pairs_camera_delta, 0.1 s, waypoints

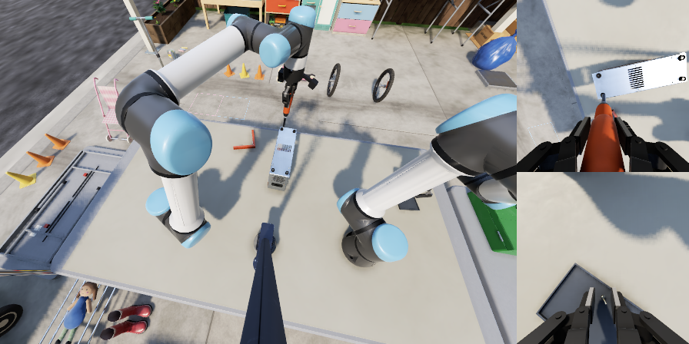R 733 105 859, -38 63 67, -52 -75 41, 22. L 130 -307 738, 1 49 87, -43 79 -44, 42. Camera 846, 0 -49 -87

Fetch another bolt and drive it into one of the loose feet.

R: position x=+0 y=+0 z=+0 | L: position x=-4 y=-1 z=+6 rotation rx=+0.1 ry=+0.0 rz=+0.1 grip=-9
